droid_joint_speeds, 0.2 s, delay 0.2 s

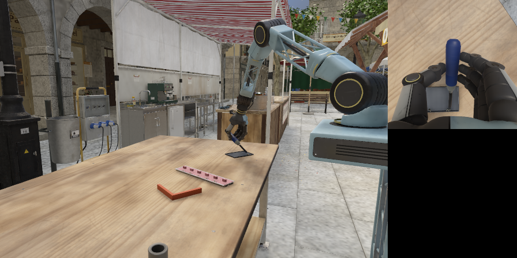R joints 30 54 -17 87 44 22 48, 724 -551 847, 33 -22 -92, -55 -84 0, 25, tips 0 -26 175, 30 23 178, 0 23 177, -30 23 177. Torso joints 513. Base. Camera 82 1012 1177, 51 -84 -16, -86 -52 0

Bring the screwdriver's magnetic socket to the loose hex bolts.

[0.00, 0.00, 0.00, 0.00, 0.00, 0.00, 0.00, 0.93, 0.000, 0.000, 0.000, 0.000, 0.000, 0.000, 0.000, 0.000, 0.000, 0.000, 0.009, 0.009, 0.000, 0.000, 0.000, 0.00]
